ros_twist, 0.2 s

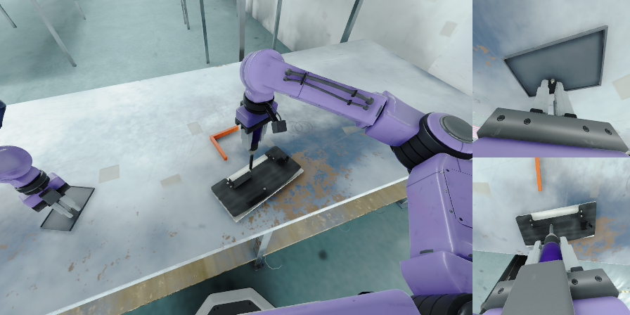R 518 -111 200, 4 2 -100, 51 -86 0, 37. L 467 463 18, -16 -19 -97, 77 -64 0, 15. Base. Camera 125 -10 631, 61 -8 -78, -14 -99 0

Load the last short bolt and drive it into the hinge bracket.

right_twist: {linear: {x: 0.000, y: 0.000, z: 0.000}, angular: {x: 0.00, y: 0.00, z: 0.00}}
right_gripper: {position: 0.001}
left_twist: {linear: {x: 0.000, y: 0.000, z: 0.000}, angular: {x: 0.00, y: 0.00, z: 0.00}}
left_gripper: {position: 0.012}
cmd_vel: {linear: {x: 0.000, y: 0.000}, angular: {z: 0.00}}
